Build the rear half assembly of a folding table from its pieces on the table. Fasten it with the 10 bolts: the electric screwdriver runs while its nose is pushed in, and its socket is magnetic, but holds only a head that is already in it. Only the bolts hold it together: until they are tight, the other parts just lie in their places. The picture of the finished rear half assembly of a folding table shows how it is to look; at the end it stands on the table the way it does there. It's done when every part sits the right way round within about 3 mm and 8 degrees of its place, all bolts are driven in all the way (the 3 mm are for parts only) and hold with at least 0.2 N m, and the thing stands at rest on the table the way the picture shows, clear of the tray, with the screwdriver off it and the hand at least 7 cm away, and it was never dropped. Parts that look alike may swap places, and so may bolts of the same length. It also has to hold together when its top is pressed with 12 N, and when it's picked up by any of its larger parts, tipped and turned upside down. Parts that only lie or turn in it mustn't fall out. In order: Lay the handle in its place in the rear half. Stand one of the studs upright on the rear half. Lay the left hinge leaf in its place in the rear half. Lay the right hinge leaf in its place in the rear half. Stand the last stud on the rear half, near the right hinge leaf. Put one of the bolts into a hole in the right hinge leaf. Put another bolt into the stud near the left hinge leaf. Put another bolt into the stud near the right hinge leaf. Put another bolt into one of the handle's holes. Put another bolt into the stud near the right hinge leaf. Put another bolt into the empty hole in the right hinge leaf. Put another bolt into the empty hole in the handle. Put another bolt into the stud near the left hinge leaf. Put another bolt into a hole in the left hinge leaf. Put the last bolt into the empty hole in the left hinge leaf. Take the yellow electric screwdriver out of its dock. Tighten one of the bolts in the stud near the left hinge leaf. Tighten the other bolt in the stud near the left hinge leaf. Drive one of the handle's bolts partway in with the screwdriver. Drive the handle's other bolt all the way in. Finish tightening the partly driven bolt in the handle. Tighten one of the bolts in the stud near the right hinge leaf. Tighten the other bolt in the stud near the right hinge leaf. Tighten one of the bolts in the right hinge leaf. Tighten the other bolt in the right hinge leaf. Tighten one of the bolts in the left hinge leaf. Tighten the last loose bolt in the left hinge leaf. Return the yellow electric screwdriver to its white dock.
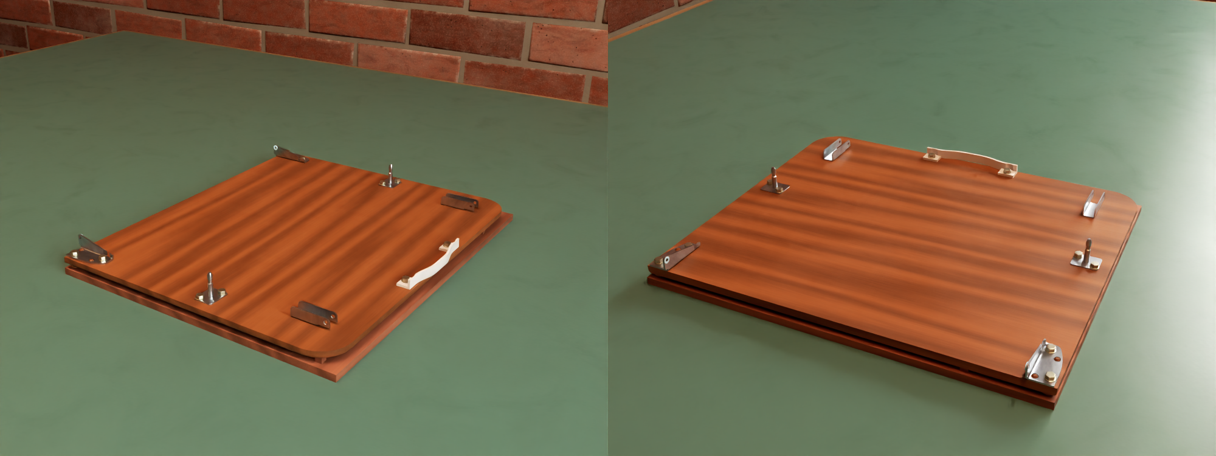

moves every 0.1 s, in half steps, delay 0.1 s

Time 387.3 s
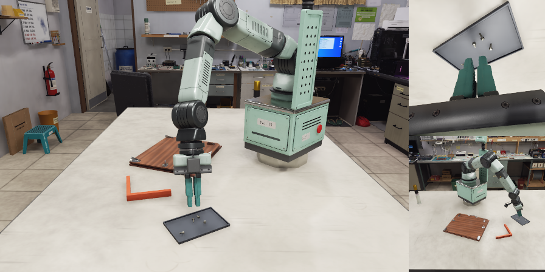C519 R494609426505594466599500515009e509492496

R500510500478498496500
R499512498469498496500
R497514499465498494500
R499512498464498492500
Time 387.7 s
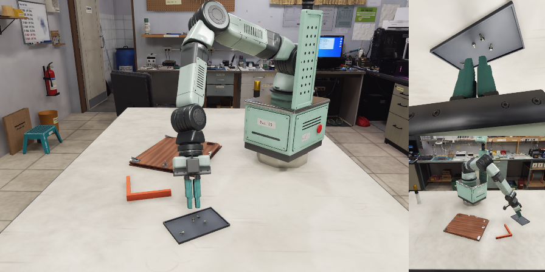C519 R494611426507587452599500516009e502498506

R500512500465500494500
R498510501465500494500
R498508501468498495500
R498508501473500496500
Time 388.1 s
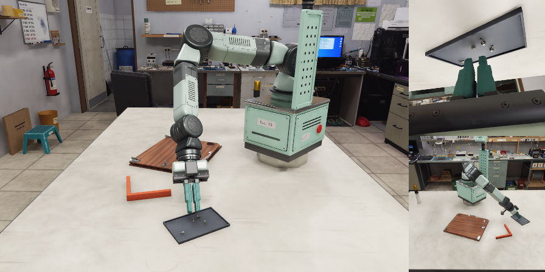C519 R494614426512572432599500517009e492516526

R500510500483500498500
R498512501487500498500
R498512501
R500514500497500499500
